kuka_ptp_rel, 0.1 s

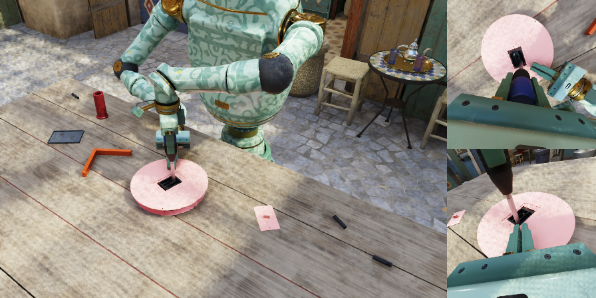R joints 41 34 -90 112 -21 -55 -82, 427 -3 51, 76 54 -37, 58 -81 0, 5. L joints 101 16 -104 96 118 -91 61, 458 29 163, 1 0 -100, -71 -70 -1, 37. Torso joints 310. Base. Camera 1134 675 836, -67 -45 -60, -57 82 1

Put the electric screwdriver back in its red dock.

R: PTP_REL {A1 -0.17, A2 -0.09, A3 -0.02, A4 -0.33, A5 -0.42, A6 0.19, A7 0.19}
R: GRIP(7.4)
L: PTP_REL {A1 0.74, A2 0.12, A3 0.22, A4 0.30, A5 0.86, A6 -0.43, A7 0.19}
L: GRIP(27.1)
